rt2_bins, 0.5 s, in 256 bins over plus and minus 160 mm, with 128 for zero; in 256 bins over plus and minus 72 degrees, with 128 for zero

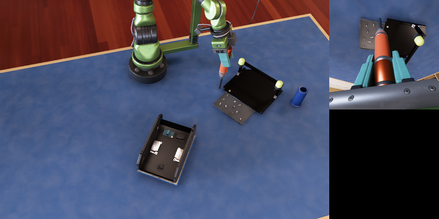R 208 266 204, 21 28 -94, -82 58 -1, 34. Camera 962 -178 1086, -55 15 -82, 26 97 0

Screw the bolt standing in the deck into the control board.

0 133 152 119 128 128 128 188
